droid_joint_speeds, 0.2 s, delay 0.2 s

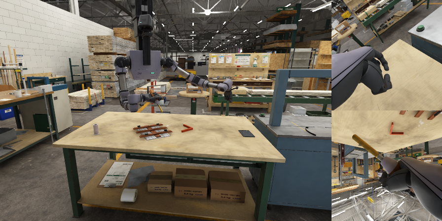R joints 8 -3 92 -92 90 -43, 449 14 1144, 36 80 49, -48 60 -64, 0, tips 35 62 104, 21 37 69, 5 36 69, -11 31 64, -25 29 62. L joints 10 57 66 24 -96 122, 328 781 990, 16 7 -98, 75 -65 8, 1, tips 16 -35 108, 22 -58 110, 5 -43 74, -11 -40 66, -27 -38 59. Torso joints 552. Base. Camera 1722 -473 1384, -90 36 -26, 37 93 0

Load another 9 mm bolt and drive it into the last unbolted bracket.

[0.59, -0.04, -0.51, 0.11, 0.17, -0.22, 1.00, 0.000, 0.000, 0.000, 0.000, 0.005, 0.000, 0.000, 0.000, 0.005, 0.000, 0.000, 0.000, 0.000, 0.000, 0.000, -0.05, 0.02, 0.03, 0.04, 0.00, 0.02, 0.98, 0.000, 0.000, 0.000, 0.000, 0.000, 0.000, 0.000, 0.000, 0.000, 0.000, 0.000, 0.000, 0.000, 0.000, 0.000, 0.000, 0.000, 0.000, 0.00]
